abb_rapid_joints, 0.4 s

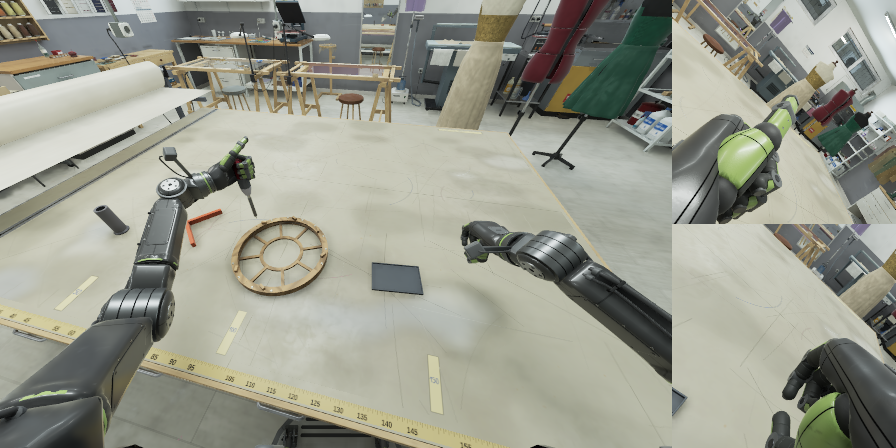R joints 9 65 -13 125 35 -64 45, 467 -336 902, 21 -1 -98, 98 -5 21, 4, tips 18 33 107, 18 61 107, 7 43 74, -10 40 66, -21 39 59. L joints 47 24 -5 56 103 -60 13, 668 212 1033, 6 -100 -3, -100 -6 -4, 0, tips 65 -95 79, 23 -33 63, 5 -30 62, -11 -29 63, -29 -45 75. Torso joints 393. Base. Head 0 45. Camera 104 -1 1365, 70 0 -71, 0 -100 0
T_ROB_R: MoveAbsJ [9.5,65.5,-13.0,125.0,35.4,-64.4,45.2], vmax, fine, tool0;
T_ROB_R: g_MoveTo 4.1;
T_ROB_R: Set_thumb [17.7,33.2,106.7];
T_ROB_R: Set_index [18.0,61.2,107.4];
T_ROB_R: Set_middle [6.7,43.5,73.7];
T_ROB_R: Set_ring [-10.0,40.1,66.0];
T_ROB_R: Set_little [-20.9,38.7,59.1];
T_ROB_L: MoveAbsJ [47.3,24.1,-5.3,55.9,103.2,-59.8,12.7], vmax, fine, tool0;
T_ROB_L: g_MoveTo 0.0;
T_ROB_L: Set_thumb [65.1,-95.4,79.4];
T_ROB_L: Set_index [22.6,-33.1,63.3];
T_ROB_L: Set_middle [5.0,-29.7,62.0];
T_ROB_L: Set_ring [-11.0,-29.2,62.6];
T_ROB_L: Set_little [-28.5,-44.5,75.2];
Set_torso [393.4];
Set_base [0.0,0.0,0.0];
Set_head [0.0,45.1];

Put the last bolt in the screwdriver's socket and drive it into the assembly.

T_ROB_R: MoveAbsJ [9.2,65.4,-13.1,125.0,35.0,-64.3,45.3], vmax, fine, tool0;
T_ROB_R: g_MoveTo 4.0;
T_ROB_R: Set_thumb [17.8,33.7,107.0];
T_ROB_R: Set_index [17.9,61.0,107.3];
T_ROB_R: Set_middle [6.6,43.6,74.0];
T_ROB_R: Set_ring [-10.0,40.6,65.8];
T_ROB_R: Set_little [-20.7,38.7,59.1];
T_ROB_L: MoveAbsJ [46.7,22.7,-3.8,50.1,103.9,-60.5,5.1], vmax, fine, tool0;
T_ROB_L: Set_thumb [64.2,-96.2,79.2];
T_ROB_L: Set_index [22.4,-35.9,60.7];
T_ROB_L: Set_middle [4.9,-34.2,56.9];
T_ROB_L: Set_ring [-11.7,-32.7,58.2];
T_ROB_L: Set_little [-28.8,-45.0,74.0];
